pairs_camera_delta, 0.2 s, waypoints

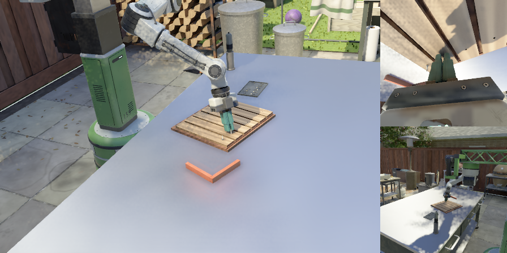R 145 4 1486, 23 95 19, 89 -29 36, 6. Base. Camera 1559, -10 -86 -50

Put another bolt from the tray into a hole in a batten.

position x=+1 y=+2 z=+1 rotation rx=+0.0 ry=+0.0 rz=+0.0 grip=-2
